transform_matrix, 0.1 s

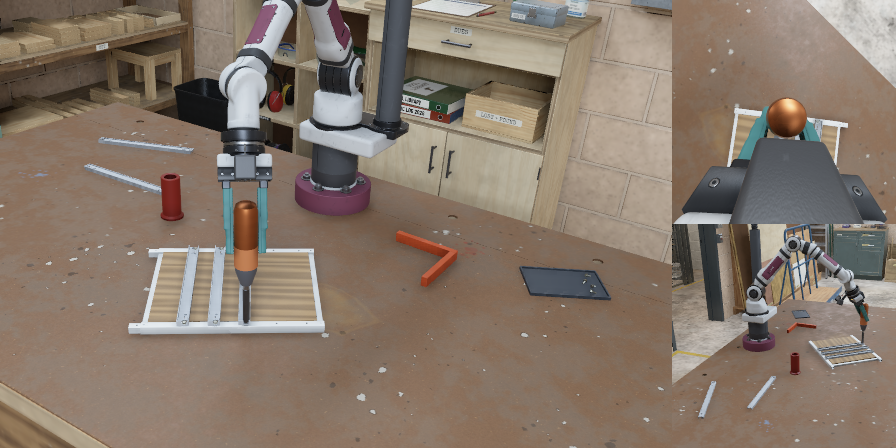R 511 154 158, 35 30 -88, 64 -76 0, 36. Camera 1260 738 690, -77 -44 -46, -52 85 6
matrix: 0.677 0.645 0.354 0.511 0.569 -0.764 0.303 0.154 0.466 -0.004 -0.885 0.158; gripper: 0.036

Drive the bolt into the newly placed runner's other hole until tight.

matrix: 0.676 0.645 0.356 0.511 0.571 -0.764 0.301 0.155 0.466 0.000 -0.885 0.154; gripper: 0.026
